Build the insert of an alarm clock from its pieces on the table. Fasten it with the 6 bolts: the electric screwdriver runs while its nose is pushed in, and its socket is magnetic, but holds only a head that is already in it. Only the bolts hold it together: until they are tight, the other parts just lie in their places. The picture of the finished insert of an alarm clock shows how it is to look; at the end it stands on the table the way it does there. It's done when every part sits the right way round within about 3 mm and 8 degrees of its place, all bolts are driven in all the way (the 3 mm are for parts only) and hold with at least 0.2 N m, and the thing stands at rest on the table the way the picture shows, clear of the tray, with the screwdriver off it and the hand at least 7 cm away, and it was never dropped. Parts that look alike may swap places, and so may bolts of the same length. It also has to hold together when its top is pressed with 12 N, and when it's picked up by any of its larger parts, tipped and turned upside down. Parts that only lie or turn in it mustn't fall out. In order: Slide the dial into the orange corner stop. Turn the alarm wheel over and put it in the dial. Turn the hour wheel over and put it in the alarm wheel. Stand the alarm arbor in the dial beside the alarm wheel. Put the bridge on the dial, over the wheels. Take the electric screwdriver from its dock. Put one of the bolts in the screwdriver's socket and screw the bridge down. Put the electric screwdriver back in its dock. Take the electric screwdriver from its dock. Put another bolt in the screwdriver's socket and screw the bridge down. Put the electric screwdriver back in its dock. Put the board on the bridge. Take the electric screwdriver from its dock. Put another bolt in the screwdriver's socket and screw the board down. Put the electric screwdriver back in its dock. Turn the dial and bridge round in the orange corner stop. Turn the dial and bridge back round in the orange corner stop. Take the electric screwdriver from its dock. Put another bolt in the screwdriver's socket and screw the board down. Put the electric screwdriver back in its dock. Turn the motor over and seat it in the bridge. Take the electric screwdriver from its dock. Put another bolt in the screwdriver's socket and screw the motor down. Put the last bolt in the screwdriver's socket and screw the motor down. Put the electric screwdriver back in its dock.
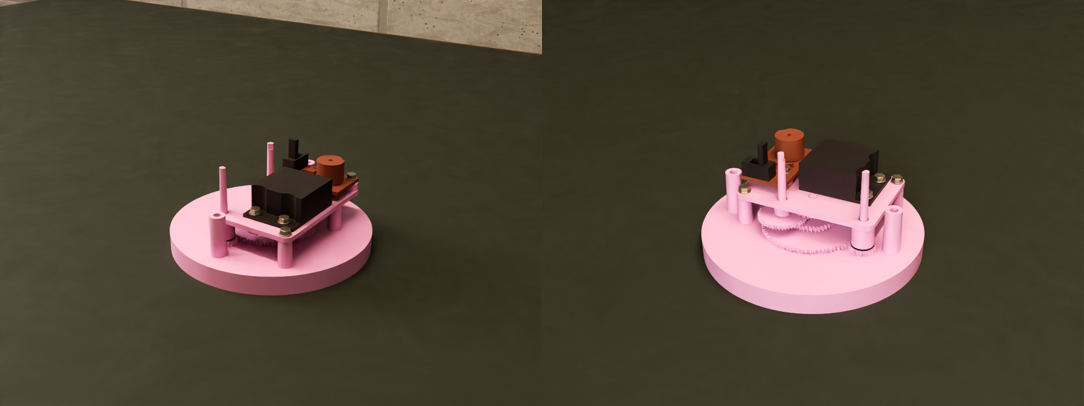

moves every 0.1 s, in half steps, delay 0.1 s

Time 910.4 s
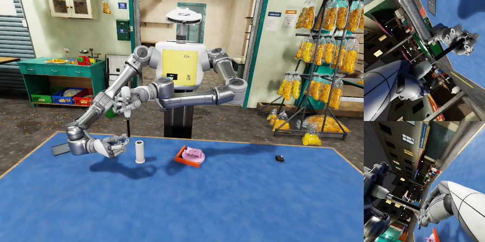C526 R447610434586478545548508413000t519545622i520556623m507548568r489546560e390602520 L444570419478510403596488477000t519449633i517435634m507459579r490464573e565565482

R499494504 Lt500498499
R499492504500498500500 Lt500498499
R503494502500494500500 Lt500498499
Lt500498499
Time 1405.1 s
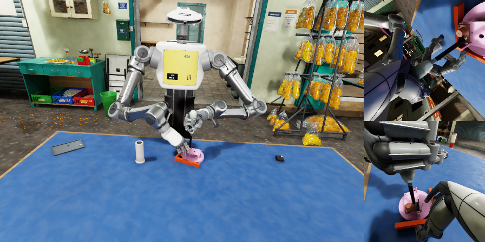C526 R505641470528585544567516428043t512510631i516591632m507547580r489544571e411618525 L513607459479511403597489477000t518453633i518440634m507458581r490461576e621610547

Lt500497499
Lt500497499
Lt500497499
Lt500497499
Lt500497499
Lt500497499
Lt500497499
Lt500497499
Lt500497499
Lt500497499
Lt500497499
Lt500497499
Lt500497499
Lt500497499
Lt500497499
Lt500497499
Lt500497499
Lt500497499
Lt500497499
Lt500497499
Lt500497499
Lt500497499
Lt500497499
Lt500497499
Lt500497499
Lt500497499
Lt500497499
Lt500497499
Lt500497499
Lt500497499
Lt500497499
Lt500497499
Lt500497499
Lt500497499
Lt500497499
Lt500497499
Lt500497499
Lt500497499
Lt500497499
Lt500497499
Lt500497499
Lt500497499
Lt500497499
Lt500497499
Lt500497499
Lt500497499
Lt500497499
Lt500497499
Lt500497499
Lt500497499
Lt500497499
Lt500497499
Lt500497499
Lt500497499
Lt500497499
Lt500497499
Lt500497499
Lt500497499
Lt500497499
Lt500497499
Lt500497499
Lt500497499
Lt500497499
Lt500497499
Lt500497499
Lt500497499
Lt500497499
Lt500497499
Lt500497499
Lt500497499
Lt500497499
Lt500497499
Lt500497499
Lt500497499
Lt500497499
Lt500497499
Lt500497499
Lt500497499
Lt500497499
Lt500497499
Lt500497499
Lt500497499
Lt500497499
Lt500497499
Lt500497499
Lt500497499
Lt500497499
Lt500497499
Lt500497499
Lt500497499
Lt500497499
Lt500497499
Lt500497499
Lt500497499
Lt500497499
Lt500497499
Lt500497499
L499498504t500497499
Lt500497499
Lt500497499
Lt500497499r500497493
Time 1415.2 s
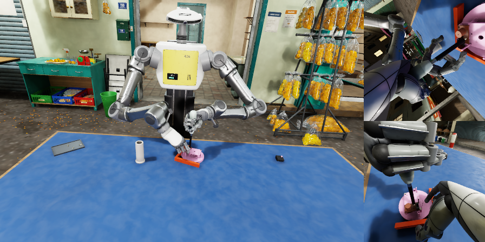C526 R505641470528585544567516428043t512510631i516591632m507547580r489544571e411618525 L513608459479511403597489477000t518453633i518440634m507458581r490461576e621610547

L499500502t500497499
Lt500497499
L498500503t500497499
Lt500497499
Lt500497499
